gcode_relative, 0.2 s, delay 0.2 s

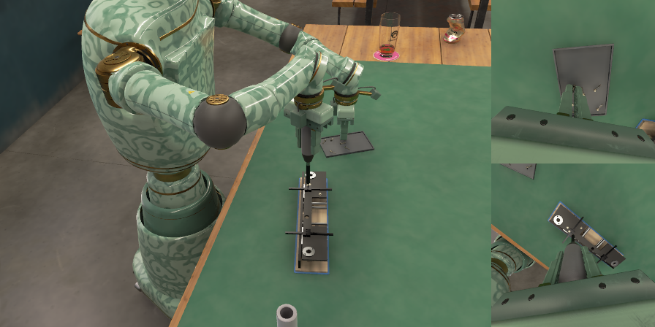R 462 -132 186, 0 -1 -100, 86 -50 0, 33. L 523 156 24, -1 0 -100, 12 -99 0, 5. Base. Camera 616 -1026 856, -26 74 -62, 96 27 -9

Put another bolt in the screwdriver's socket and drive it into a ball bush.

T1 G91 G1 X0.0 Y0.0 Z0.0 A0.0 B0.0 C0.0 S0.9
T2 G91 G1 X-0.4 Y0.0 Z-1.5 A0.0 B0.0 C0.0 S7.7
